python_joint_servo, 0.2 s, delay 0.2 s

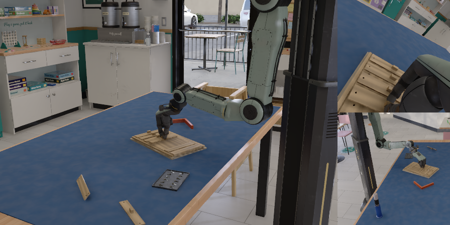R joints 53 -1 100 -14 -61 25, 362 -419 42, 4 -4 -100, 26 -96 5, 0, tips 19 42 149, 23 64 150, 8 54 76, -13 52 68. Torso joints 705. Base. Camera 741 1207 637, -23 -93 -28, -97 24 -1
arm.servo_j([0.928, -0.025, 1.741, -0.250, -1.057, 0.432])
arm.gripper.move(0.000)
arm.move_thumb(0.019, 0.042, 0.149)
arm.move_index(0.023, 0.064, 0.150)
arm.move_middle(0.008, 0.054, 0.076)
arm.move_ring(-0.013, 0.052, 0.068)
torso.move(0.705)
base.move(0.000, 0.000, 0.000)

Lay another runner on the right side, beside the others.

arm.servo_j([0.933, -0.024, 1.719, -0.245, -1.033, 0.438])
arm.move_thumb(0.021, 0.060, 0.142)
arm.move_index(0.025, 0.049, 0.143)
arm.move_middle(0.008, 0.053, 0.076)
